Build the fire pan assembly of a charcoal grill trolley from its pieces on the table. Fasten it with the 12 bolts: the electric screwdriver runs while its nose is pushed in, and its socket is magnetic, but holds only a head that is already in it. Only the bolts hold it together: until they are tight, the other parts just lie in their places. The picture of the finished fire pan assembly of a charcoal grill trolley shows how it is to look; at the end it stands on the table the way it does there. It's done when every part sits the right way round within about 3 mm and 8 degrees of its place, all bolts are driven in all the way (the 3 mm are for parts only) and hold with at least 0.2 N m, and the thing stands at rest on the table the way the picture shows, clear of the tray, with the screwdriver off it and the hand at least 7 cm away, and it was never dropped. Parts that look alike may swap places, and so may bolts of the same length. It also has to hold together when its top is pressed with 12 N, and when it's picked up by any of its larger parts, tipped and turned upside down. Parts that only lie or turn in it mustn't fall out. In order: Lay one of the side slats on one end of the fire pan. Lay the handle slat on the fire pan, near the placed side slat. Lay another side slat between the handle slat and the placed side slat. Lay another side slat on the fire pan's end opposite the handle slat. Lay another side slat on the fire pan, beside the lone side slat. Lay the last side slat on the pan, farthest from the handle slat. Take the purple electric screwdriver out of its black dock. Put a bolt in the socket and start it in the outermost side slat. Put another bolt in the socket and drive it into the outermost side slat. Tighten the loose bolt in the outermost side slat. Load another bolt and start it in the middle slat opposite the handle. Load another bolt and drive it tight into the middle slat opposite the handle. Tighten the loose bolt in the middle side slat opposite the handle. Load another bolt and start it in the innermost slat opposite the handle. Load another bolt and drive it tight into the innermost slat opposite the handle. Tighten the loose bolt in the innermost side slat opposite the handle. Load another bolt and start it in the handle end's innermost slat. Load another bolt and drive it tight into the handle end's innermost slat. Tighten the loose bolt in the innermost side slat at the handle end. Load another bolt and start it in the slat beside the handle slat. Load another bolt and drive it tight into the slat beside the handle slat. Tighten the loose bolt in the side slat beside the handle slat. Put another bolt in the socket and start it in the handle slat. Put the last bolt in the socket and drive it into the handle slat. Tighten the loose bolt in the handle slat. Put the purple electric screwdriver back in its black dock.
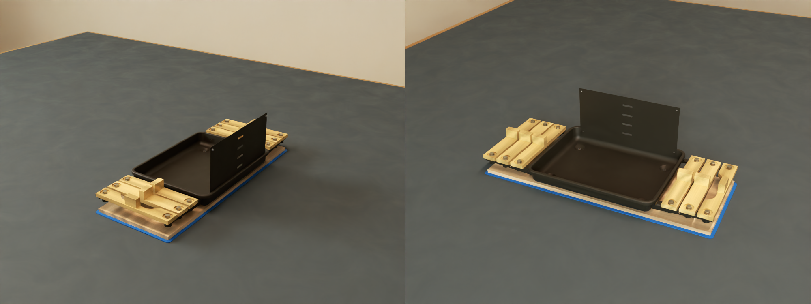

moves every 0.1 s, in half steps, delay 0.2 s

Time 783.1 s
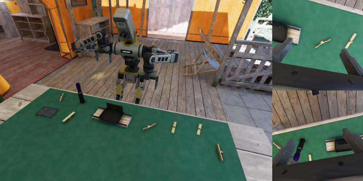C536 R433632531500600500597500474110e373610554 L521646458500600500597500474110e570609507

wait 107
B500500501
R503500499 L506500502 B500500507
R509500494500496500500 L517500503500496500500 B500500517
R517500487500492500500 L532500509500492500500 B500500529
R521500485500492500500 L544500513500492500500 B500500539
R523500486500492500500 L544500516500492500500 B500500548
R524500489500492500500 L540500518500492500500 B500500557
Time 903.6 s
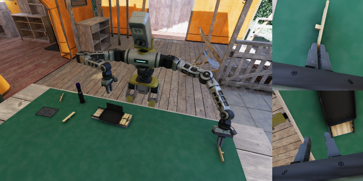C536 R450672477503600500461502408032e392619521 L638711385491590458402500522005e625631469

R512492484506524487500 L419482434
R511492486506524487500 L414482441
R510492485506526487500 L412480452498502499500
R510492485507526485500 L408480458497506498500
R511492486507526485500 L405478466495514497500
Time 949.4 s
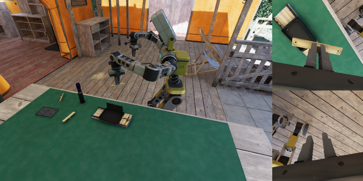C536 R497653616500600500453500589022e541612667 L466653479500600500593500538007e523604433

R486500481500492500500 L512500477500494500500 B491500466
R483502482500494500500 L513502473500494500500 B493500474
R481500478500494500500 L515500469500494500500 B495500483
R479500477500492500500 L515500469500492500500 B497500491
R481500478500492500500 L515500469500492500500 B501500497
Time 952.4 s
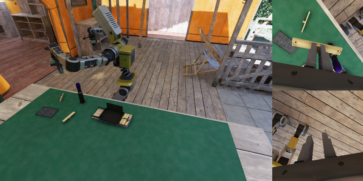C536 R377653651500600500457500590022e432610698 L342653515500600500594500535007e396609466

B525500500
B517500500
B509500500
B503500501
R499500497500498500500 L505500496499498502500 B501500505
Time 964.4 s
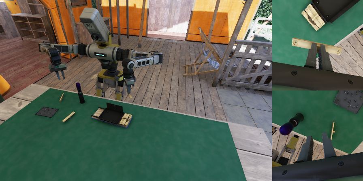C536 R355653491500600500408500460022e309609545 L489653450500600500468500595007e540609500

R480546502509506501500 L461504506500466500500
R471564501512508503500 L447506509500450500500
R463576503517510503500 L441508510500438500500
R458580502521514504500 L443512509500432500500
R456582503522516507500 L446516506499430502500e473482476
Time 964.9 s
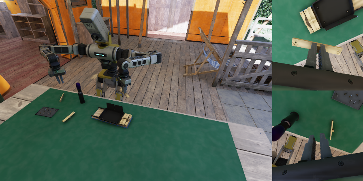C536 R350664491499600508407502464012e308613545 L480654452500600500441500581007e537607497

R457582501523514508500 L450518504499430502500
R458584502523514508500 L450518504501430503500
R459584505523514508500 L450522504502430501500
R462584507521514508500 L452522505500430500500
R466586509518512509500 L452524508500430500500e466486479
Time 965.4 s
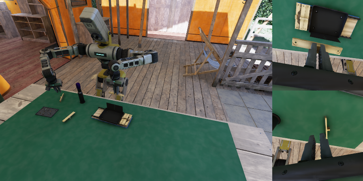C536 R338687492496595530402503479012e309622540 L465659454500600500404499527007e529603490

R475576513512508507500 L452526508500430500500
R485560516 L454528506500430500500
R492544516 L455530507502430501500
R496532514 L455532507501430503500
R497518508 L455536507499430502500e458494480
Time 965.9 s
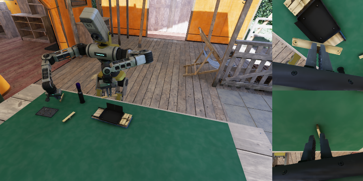C536 R331707495494591542401500486012e313632536 L452666456500600501407500462007e519600483

R499506502e498496499 L452542508500430500500
L448550507500430500500
L446564506502432501500
L450574508502448501500
L457584508500472500500
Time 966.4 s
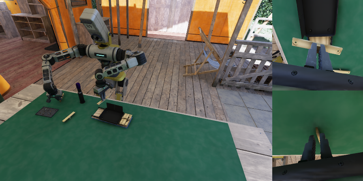C536 R331711497494591541401500486012e312633537 L439678458500600500450500413007e507601478

L468584506499488502500
L479578503499496502500e465534485
L492562502
L497542501
L499522502
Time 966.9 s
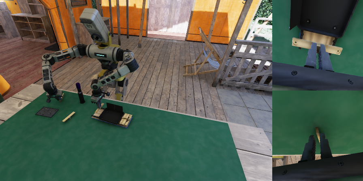C536 R331711497494591541401500486012e312632537 L430698460499600501469501405007e493610471

L500508500
hold
hold
hold
hold
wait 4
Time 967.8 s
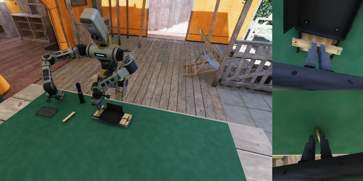C536 R331711497494591541401500486012e312632537 L430704460499600501468500405007e491613471

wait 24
R499504502 L500502500
R500512504 L501508498
R497520508 L502514497
R496522510 L502518497
R497518508 L501516498
L501514498
R500502500502500501488 L501512498
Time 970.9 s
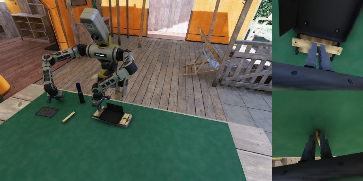C536 R330714498494591541401500486012e312634537 L430707459499600501468500405007e491615470

L499510497
L498506499
hold
hold
hold
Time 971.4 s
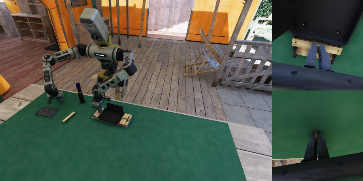C536 R330715499494591542401499486004e312635537 L430710459499600501468500405007e490617470

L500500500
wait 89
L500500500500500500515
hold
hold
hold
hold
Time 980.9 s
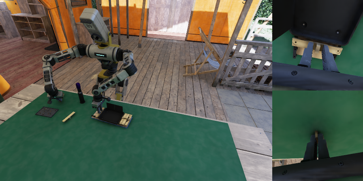C536 R330715499493591542401499486005e312635537 L430710459499600501468500405022e490617470

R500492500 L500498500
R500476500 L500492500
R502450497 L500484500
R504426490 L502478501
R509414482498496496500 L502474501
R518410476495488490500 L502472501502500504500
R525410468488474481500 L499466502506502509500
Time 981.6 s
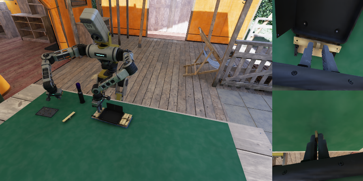C536 R331705498493591541401499486005e311630538 L430707459499600501468500405022e491615470

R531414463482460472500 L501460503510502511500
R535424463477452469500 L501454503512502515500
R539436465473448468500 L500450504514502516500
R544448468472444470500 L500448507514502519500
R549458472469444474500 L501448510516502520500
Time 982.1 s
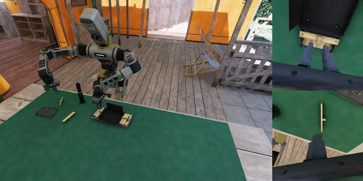C536 R338681489502596528410514458000e310622540 L430697460491599507467504406022e499612472

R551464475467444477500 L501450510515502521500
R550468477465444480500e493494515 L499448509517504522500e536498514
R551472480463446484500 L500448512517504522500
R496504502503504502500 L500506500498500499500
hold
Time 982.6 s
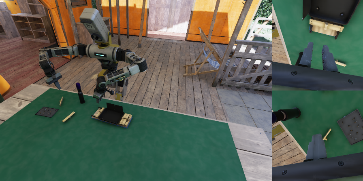C536 R351669481516599502449511414000e308620544 L430682462472594522463511408022e510612476

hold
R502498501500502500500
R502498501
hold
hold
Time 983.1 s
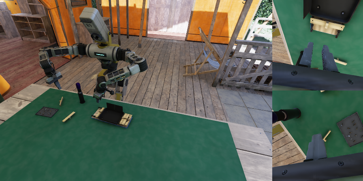C536 R350670482516599503447511416000e308620543 L430683462473594521463510408022e510611476

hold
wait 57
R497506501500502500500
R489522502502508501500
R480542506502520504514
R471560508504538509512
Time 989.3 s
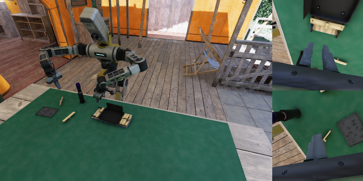C536 R350670482516599503447511416000e308620544 L430683462473594521463510408022e510611476

R466572509503552514500
R463578510503562514500
R462580507500566514500
R464584505499564513500
R471582505498552511500
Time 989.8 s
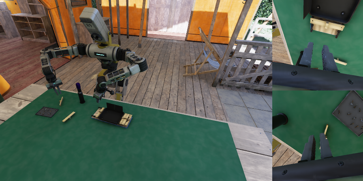C536 R342687484508600502418508443012e306625547 L430683462473594521463510408022e510611476

R483574504498530506500
R493560503500512504500
R497544501
R499526502
R499510502
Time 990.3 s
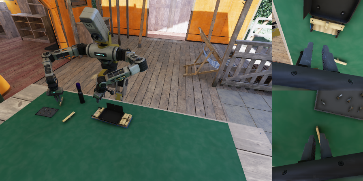C536 R336708485500600500402500479012e307633548 L430683462473594521463510408022e510611476

hold
hold
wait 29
R500502500
R501512498
R501520498
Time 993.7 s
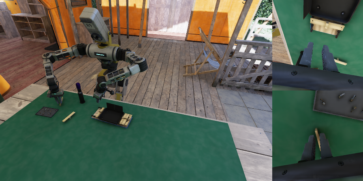C536 R336711485500600500402500478012e307634548 L430683462473594521463510408022e510611476

R502522501
R502520501
R500512500
R501504498
hold
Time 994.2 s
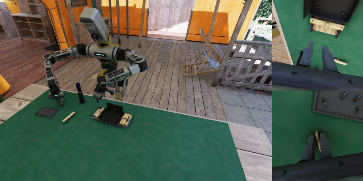C536 R336716485500600500402500479012e308636547 L430683462473594521463510408022e510611476

R500500500
R500500500500500500488
hold
hold
hold
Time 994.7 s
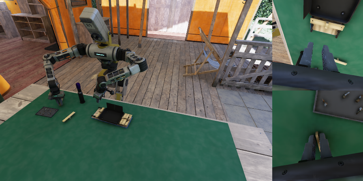C536 R336716485500600500402500478011e308636547 L430683462473594521463510408022e510611476

hold
hold
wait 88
R500498500
R498484499 L499496502
R498464499 L498492503501502503500
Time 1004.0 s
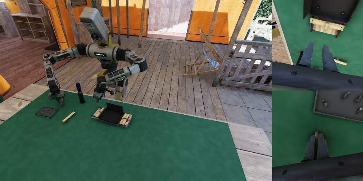C536 R336716485500600500402500478005e308636547 L430683462473594521463510408022e510611476

R503438499e492468505 L500490504501506506500
R508418495 L501488506501508506500
R516406489497490498500 L498482506502510508500
R526402486492476495500 L496478507502512511500
R538404481486458491500 L496476510502516515500
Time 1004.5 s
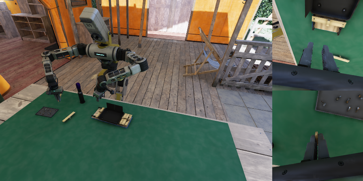C536 R337701484500600499403500478005e306630548 L430680463470593523459510409022e511611476

R547412478482442491500 L499474509503518518500
R552426478478434493500 L499472509503520518500
R555440480473434495500 L496472510502520520500
R557452484472434496500 L496472510502520523500
R560460488469434500500e498490503 L498474511502520523500
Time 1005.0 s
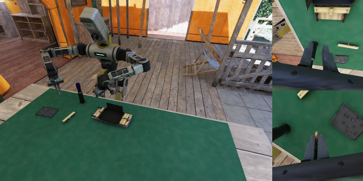C536 R349677479510598485425497434005e306623549 L429673466461587531443504418022e515613478

R563464490467434503500 L496476510501518522500
R564468496465436504500 L495476511499518521500
R569474499465438506500 L495478511500516519500
R571476500463440510500 L494482510501514517500
R575480500460440510500 L495488508500510514500
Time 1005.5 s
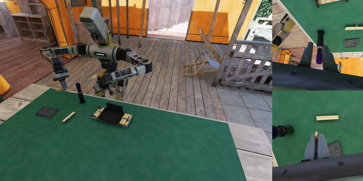C536 R366667476523591465476471407005e305622549 L428666468450577540430491429022e519616480

R577484501458442514500 L495492508500508512500
R586490507458444518500e512502474 L492498509499506509500
R592496511458446518500 L490504508
R597502514459452517500 L493508507
R599508515463460517500 L493510507
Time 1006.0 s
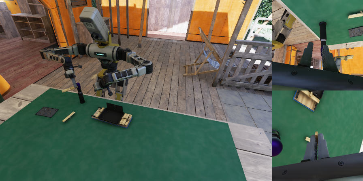C536 R388662477535578449532438428005e307623545 L427664471445571544426483435022e520618480

R600518518475474513500e550516428 L493510507
R597526519488488504500 L493510507
R591536517 L492510505
R585544516500500500500e576540432 L492510505
R565540513 L493508503
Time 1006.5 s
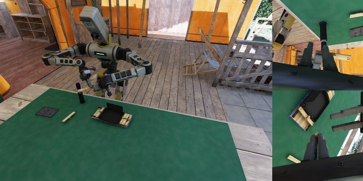C536 R415667481542569441554429455005e319628527 L425666473445571544426483435022e519619480

R544530509 L496504502
R521514504 L496500502
R506506502
R500502500 L500502500
hold
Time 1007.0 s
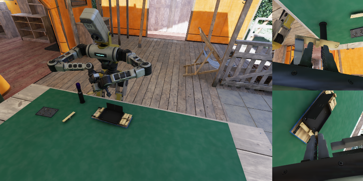C536 R428675484542569441554429455005e333636516 L423668474445571544426483435022e518621479

hold
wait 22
L498506503503500499500
L490514508504498498500
L486520510504496498500
L488520511505496496500
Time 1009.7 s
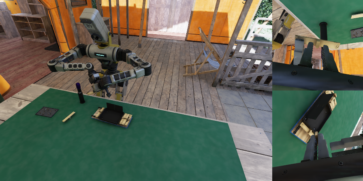C536 R428675484542569441554429455005e333636516 L423669474445571545426484435022e518621479

L493512507
L496504502
hold
L500500500500500500478
hold
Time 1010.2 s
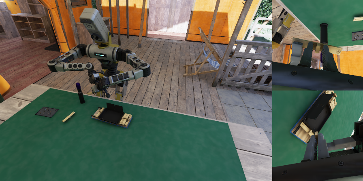C536 R428675484542569441554429455005e333636516 L421672476446571545427487433022e516622478

hold
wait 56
R500500500500500500515
R500500500500500500514
hold
hold
